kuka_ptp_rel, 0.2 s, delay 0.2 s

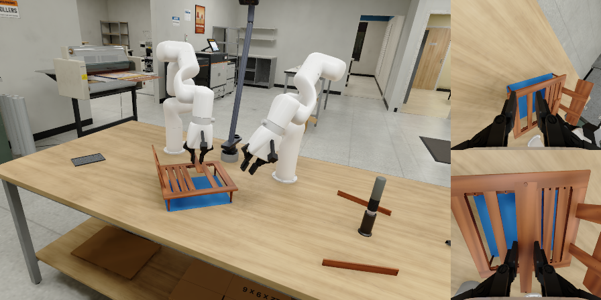R joints 65 7 -17 119 -5 52 11, 408 23 173, 10 -4 -99, 63 -77 10, 24. L joints 28 -28 -26 152 13 35 34, 452 267 215, 31 -36 -88, 58 -66 47, 30. Camera 1315 540 646, -85 -37 -38, -42 91 5

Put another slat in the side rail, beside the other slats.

R: PTP_REL {A1 -0.13, A2 1.70, A3 0.22, A4 0.35, A5 -0.59, A6 -1.49, A7 0.19}
R: GRIP(19.1)
L: PTP_REL {A1 -4.06, A2 5.21, A3 0.01, A4 -2.66, A5 -1.86, A6 -0.57, A7 4.91}
